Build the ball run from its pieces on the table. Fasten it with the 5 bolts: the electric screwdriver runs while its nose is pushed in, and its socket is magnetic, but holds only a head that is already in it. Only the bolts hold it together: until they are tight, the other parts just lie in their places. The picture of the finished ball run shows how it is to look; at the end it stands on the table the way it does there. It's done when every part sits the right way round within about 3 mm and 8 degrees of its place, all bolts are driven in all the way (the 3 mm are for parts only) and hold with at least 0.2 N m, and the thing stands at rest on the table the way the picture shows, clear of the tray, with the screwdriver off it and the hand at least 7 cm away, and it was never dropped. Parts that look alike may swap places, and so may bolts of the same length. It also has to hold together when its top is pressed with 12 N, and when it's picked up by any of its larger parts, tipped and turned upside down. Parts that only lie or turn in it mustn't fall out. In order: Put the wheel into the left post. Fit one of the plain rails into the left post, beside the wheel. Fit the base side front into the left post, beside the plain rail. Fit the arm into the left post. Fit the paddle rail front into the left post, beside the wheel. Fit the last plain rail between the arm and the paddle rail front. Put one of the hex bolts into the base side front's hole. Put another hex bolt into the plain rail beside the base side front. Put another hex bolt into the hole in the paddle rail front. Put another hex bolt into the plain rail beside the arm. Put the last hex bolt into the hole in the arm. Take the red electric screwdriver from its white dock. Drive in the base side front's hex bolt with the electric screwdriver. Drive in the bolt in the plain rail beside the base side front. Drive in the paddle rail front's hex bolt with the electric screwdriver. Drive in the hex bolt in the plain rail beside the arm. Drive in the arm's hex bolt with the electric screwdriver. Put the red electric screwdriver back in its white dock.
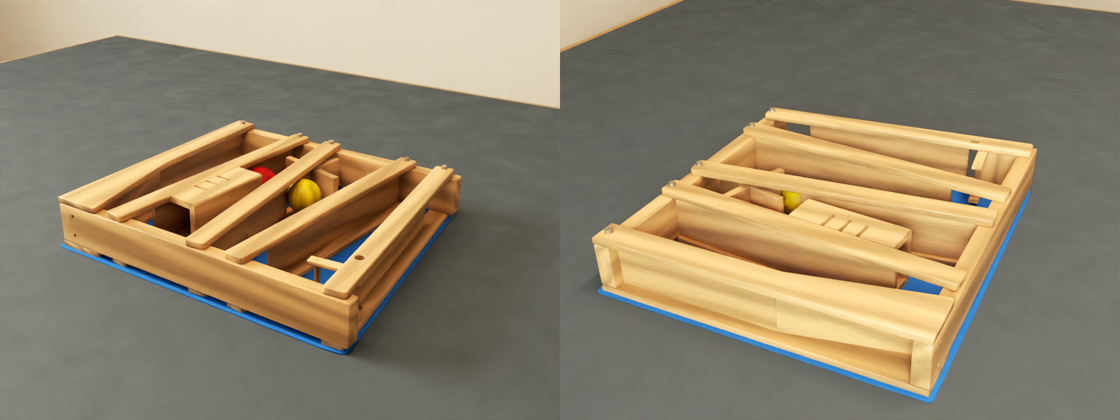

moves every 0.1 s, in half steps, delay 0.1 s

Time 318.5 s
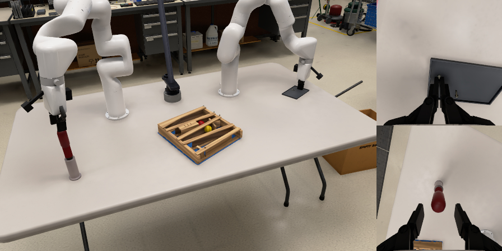C532 R376643488489599491434500575058e394565599 L657701672498600502440500420003e581571661

hold
hold
L498500498
L496498499
L492496501
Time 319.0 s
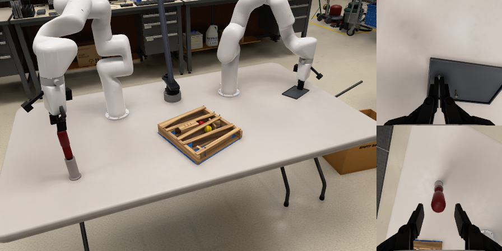C532 R376643488489599491434500575058e394565599 L656701672498600502440500420002e581571661

L487496505
L487498505
L490502502
L496504501
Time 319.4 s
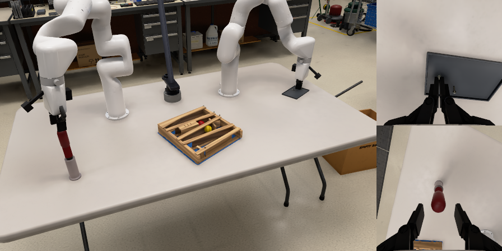C532 R376643488489599491434500575058e394565599 L654701672498600502440500420002e579570662

L498502500500500500514
L500500500500500500506
hold
hold
